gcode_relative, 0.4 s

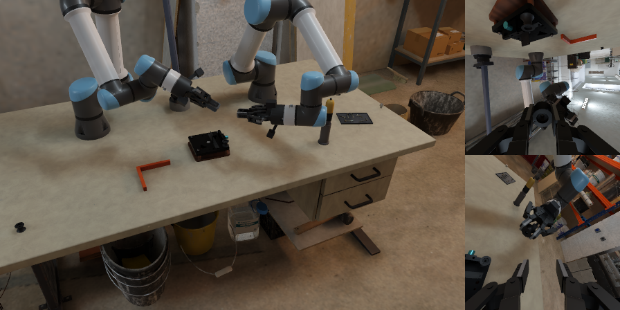R 485 -16 1019, 51 72 -46, 74 -10 66, 43. L 506 103 970, -59 -81 -8, 80 -59 7, 26. Camera 1672 -469 1715, -74 33 -59, 40 91 1

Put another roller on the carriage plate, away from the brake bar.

T1 G91 G1 X11.3 Y-87.4 Z-22.4 A-1.1 B12.6 C-6.6 S43.2
T2 G91 G1 X-15.5 Y-40.8 Z-24.5 A5.4 B-31.5 C-9.8 S0.4
